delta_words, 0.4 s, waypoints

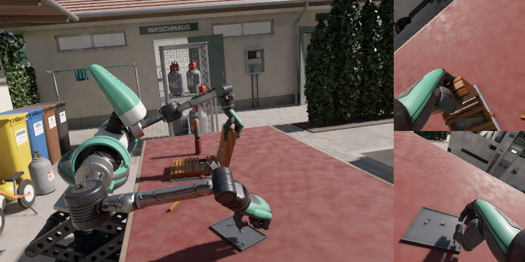R 104 438 669, -12 95 29, 92 0 38, 0, tips 18 36 107, 18 58 108, 6 44 74, -10 40 66, -22 40 59. L 114 321 1167, -47 87 -15, -87 -48 -8, 0, tips 8 -35 123, 20 -50 122, 4 -49 121, -12 -52 120, -27 -66 108. Base. Camera 481, -2 22 97, 100 9 0

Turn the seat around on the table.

R right 0 close 1t500500500i500500501m500500500r500500499l500500500 L down 1 tipaway 0 open 1t506465483i499509496m501514491r500501500l500501500 B500500500
